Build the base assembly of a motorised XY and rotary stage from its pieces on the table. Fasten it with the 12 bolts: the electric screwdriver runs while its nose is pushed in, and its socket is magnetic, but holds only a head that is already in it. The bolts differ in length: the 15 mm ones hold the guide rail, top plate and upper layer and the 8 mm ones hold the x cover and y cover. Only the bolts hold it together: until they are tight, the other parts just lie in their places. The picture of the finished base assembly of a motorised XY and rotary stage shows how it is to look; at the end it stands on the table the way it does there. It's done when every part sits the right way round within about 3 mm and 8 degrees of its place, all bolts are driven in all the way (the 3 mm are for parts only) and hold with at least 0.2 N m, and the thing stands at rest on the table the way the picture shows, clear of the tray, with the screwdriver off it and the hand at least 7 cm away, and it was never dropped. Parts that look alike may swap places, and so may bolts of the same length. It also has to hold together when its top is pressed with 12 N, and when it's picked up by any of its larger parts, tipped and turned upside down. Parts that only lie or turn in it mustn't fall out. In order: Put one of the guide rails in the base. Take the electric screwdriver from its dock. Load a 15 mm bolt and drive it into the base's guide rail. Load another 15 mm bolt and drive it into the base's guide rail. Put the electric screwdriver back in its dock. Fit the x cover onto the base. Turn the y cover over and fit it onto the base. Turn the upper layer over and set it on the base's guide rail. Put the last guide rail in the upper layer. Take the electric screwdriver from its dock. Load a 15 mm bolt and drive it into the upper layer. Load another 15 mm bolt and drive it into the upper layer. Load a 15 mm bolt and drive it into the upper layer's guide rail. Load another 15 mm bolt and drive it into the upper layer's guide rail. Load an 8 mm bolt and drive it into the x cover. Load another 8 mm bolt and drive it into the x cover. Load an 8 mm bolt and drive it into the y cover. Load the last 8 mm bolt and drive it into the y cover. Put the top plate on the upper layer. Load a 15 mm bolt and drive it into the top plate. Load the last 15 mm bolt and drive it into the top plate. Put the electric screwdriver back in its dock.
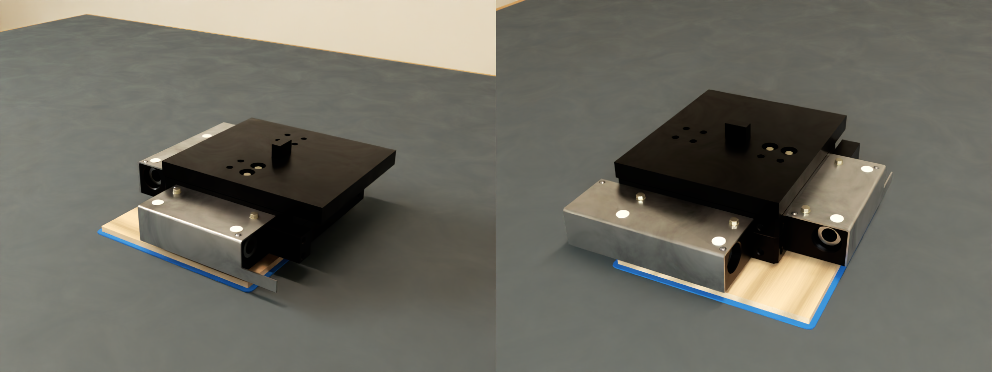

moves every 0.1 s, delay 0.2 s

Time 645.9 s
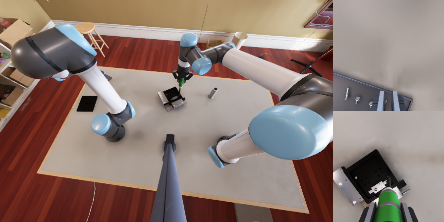C565 R527657377501600502599500488031 L354701411514599494477497403008

L482501509504510507500
L492500505503505504500
L498501501501502502500
L500500500
hold
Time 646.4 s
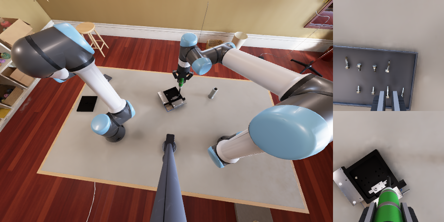C565 R527657377501600502599500488031 L342702417500600501456501410008

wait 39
R499499499
hold
hold
hold
hold
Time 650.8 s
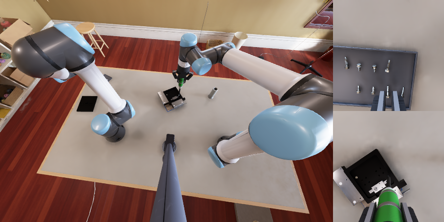C565 R526657377501600502599500488031 L342702417500600501456500410008

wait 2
R500500500
R500502500
R500504500
R500505500
R500505500
R500506500
hold
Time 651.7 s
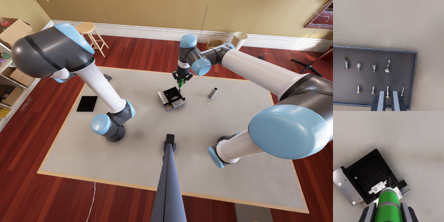C565 R526658377501600502599500488031 L342702417500600501456500410008

hold
R500503500
R500501500
R500503500
R500505500
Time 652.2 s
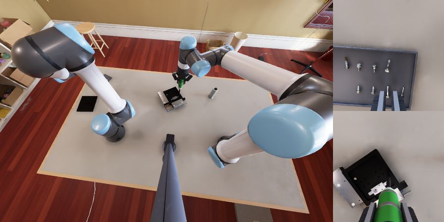C565 R526660377500600502599500488031 L342702417500600501456500410008

R500506500
hold
hold
hold
R500504500
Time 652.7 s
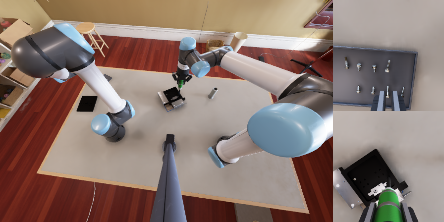C565 R526661377501600502599500488031 L342702417500600501456500410008

R500505500
hold
hold
hold
hold
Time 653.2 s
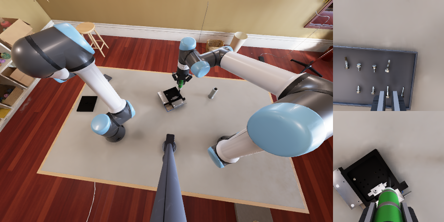C565 R526662377501600502599500488031 L342702417500600501456500410008

hold
hold
hold
R500505500
hold
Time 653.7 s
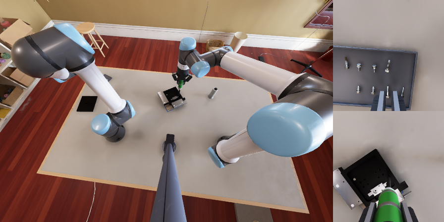C565 R526662377501600502599500488031 L342702417500600501456500410008

hold
hold
R500505499
hold
hold
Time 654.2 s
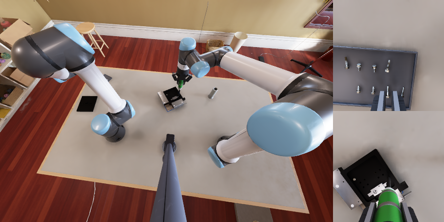C565 R526662377501600502599500488031 L342702417500600501456500410008

R500505500
hold
hold
hold
R500505500
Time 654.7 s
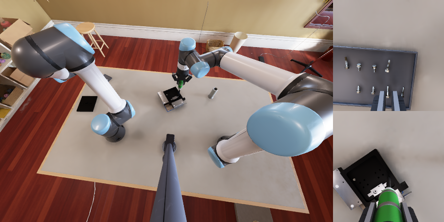C565 R526662377501600502599499488031 L342702417500600501456500410008

hold
hold
R501505499
hold
R500505500
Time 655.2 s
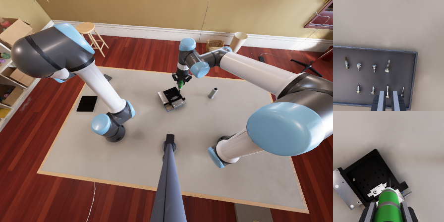C565 R526663377501600502599499488031 L342702417500600501456500410008

R500505500
hold
hold
R500506500
hold
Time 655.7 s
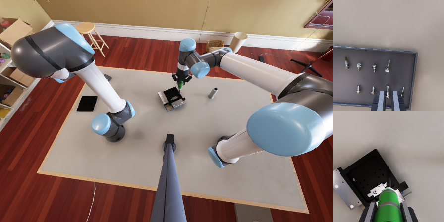C565 R526663377501600502599500488031 L342702417500600501456500410008

hold
R500505499
hold
hold
hold
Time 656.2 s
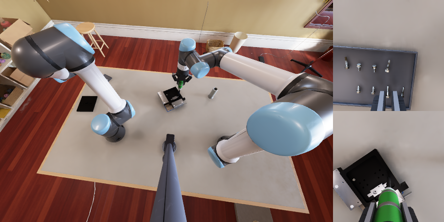C565 R526663377501600502599499488031 L342702417500600501456500410008

R500505500
hold
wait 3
R500506500
hold
hold
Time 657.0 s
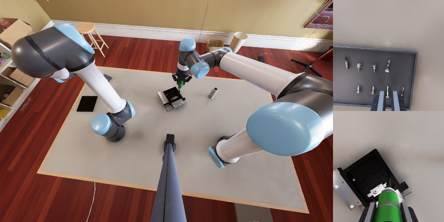C565 R526663377501600502599500488031 L342702417500600501456500410008

R500505499
hold
hold
hold
hold
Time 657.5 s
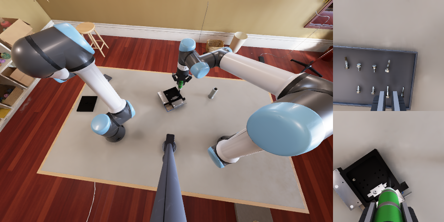C565 R526663377501600502599499488031 L342702417500600501456500410008

hold
hold
hold
hold
hold
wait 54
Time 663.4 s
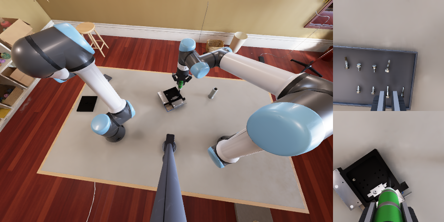C565 R526663377501600502599499488031 L342702417500600501456500410008

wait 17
R500504500 L500501500
R501501500 L500503501
R501497500 L500506501500499500500
R501490499 L501509500
R500483499 L501511500500499500500
R499471500 L501511500
R495467499 L500510500
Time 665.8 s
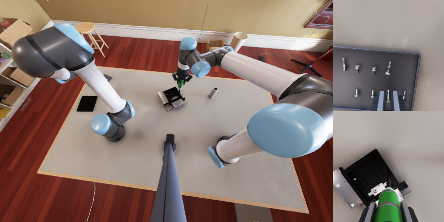C565 R527660377500600502599500488031 L343705417500600501457500410008

R485469494 L500507500
R474475489 L500504500
R462483485
R453488483
R451489482
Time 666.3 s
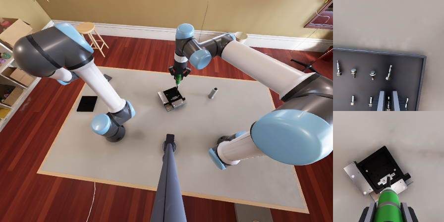C565 R518645374501600502599500488031 L343709417500600500457500410008

R451489481
R449489480
R449490481500500502500
R452490482
R456491484
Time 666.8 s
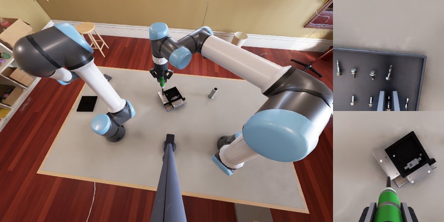C565 R491640363501600502599499488031 L343709417500600500457500410008

R467493488
R480495493
R491497497
hold
hold
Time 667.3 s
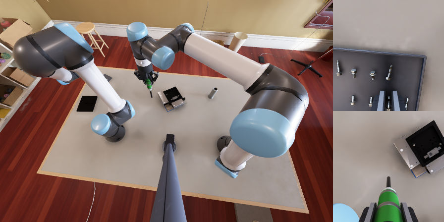C565 R473636356500600502599501488031 L343709417500600500457500410008

hold
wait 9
L500501500500500500497
hold
hold
hold
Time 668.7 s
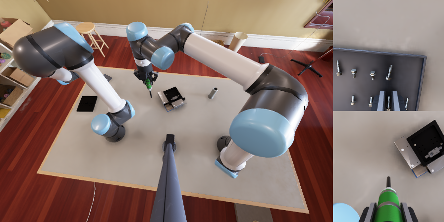C565 R473636356499600502599501488031 L343709417500600500457500410007

hold
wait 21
R500500500
R500502500 L500500500
R500504500 L500496500
R500507499499500499500 L499488500
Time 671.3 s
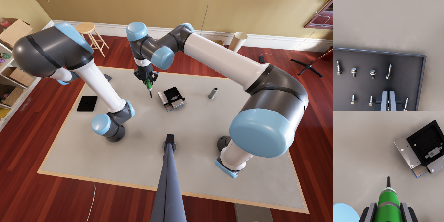C565 R473636356499600502599501488031 L343708417500600501457500410002

R500510499 L500479500500499500500
R500511499 L506476498499496498500
R500509500 L515478494497492495500
R500506500 L526486489495486492500
R501504500 L535493484493481489500
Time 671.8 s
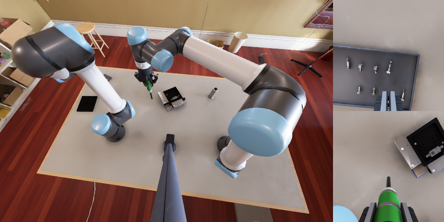C565 R473641356500600501599500488031 L344701416501600500460500408002

R500502500 L540498481491478488500
L543498480489477488500
L543499480487477489500
L544499480485477489500
L543499481483477490500
